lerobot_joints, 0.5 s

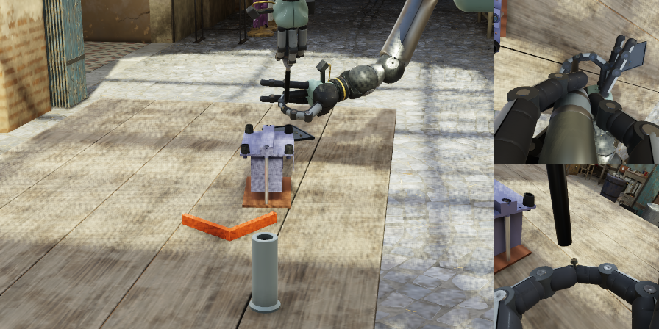R joints 23 65 -88 103 38 10 120, 485 -216 130, 77 60 -22, 64 -68 36, 0, tips 0 -8 128, 23 95 136, 0 5 130, -23 89 139. L joints 97 5 -102 99 -56 -1 -66, 463 -158 276, 8 -37 -93, 32 -87 38, 24, tips 0 18 144, 23 1 145, 0 -24 146, -23 3 144. Torso joints 834. Camera 193 1647 568, 19 -94 -29, -98 -20 -1
{"right_j1.pos": 22.7, "right_j2.pos": 65.1, "right_j3.pos": -88.3, "right_j4.pos": 102.5, "right_j5.pos": 38.0, "right_j6.pos": 9.9, "right_j7.pos": 120.0, "right_grip.pos": 0, "right_thumb_x.pos": 0.0, "right_thumb_y.pos": -8.2, "right_thumb_z.pos": 128.4, "right_index_x.pos": 23.0, "right_index_y.pos": 94.5, "right_index_z.pos": 136.1, "right_middle_x.pos": 0.0, "right_middle_y.pos": 4.6, "right_middle_z.pos": 130.3, "right_ring_x.pos": -23.0, "right_ring_y.pos": 89.2, "right_ring_z.pos": 139.4, "left_j1.pos": 96.7, "left_j2.pos": 5.1, "left_j3.pos": -102.1, "left_j4.pos": 98.9, "left_j5.pos": -56.0, "left_j6.pos": -1.5, "left_j7.pos": -66.2, "left_grip.pos": 19, "left_thumb_x.pos": 0.0, "left_thumb_y.pos": 17.9, "left_thumb_z.pos": 144.2, "left_index_x.pos": 23.0, "left_index_y.pos": 0.7, "left_index_z.pos": 144.9, "left_middle_x.pos": 0.0, "left_middle_y.pos": -24.0, "left_middle_z.pos": 146.3, "left_ring_x.pos": -23.0, "left_ring_y.pos": 3.0, "left_ring_z.pos": 143.8, "t1.pos": 833.6}

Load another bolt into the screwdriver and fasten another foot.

{"right_j1.pos": 22.6, "right_j2.pos": 65.1, "right_j3.pos": -88.3, "right_j4.pos": 102.5, "right_j5.pos": 38.0, "right_j6.pos": 9.9, "right_j7.pos": 120.0, "right_grip.pos": 0, "right_thumb_x.pos": 0.0, "right_thumb_y.pos": -5.3, "right_thumb_z.pos": 126.5, "right_index_x.pos": 23.0, "right_index_y.pos": 94.1, "right_index_z.pos": 136.3, "right_middle_x.pos": 0.0, "right_middle_y.pos": 0.8, "right_middle_z.pos": 128.3, "right_ring_x.pos": -23.0, "right_ring_y.pos": 89.1, "right_ring_z.pos": 138.9, "left_j1.pos": 96.4, "left_j2.pos": 5.2, "left_j3.pos": -102.1, "left_j4.pos": 99.2, "left_j5.pos": -55.5, "left_j6.pos": -2.4, "left_j7.pos": -66.0, "left_grip.pos": 7, "left_thumb_x.pos": 0.0, "left_thumb_y.pos": 0.0, "left_thumb_z.pos": 136.7, "left_index_x.pos": 23.0, "left_index_y.pos": 0.2, "left_index_z.pos": 144.6, "left_middle_x.pos": 0.0, "left_middle_y.pos": 2.1, "left_middle_z.pos": 135.5, "left_ring_x.pos": -23.0, "left_ring_y.pos": 3.6, "left_ring_z.pos": 143.1, "t1.pos": 833.7}
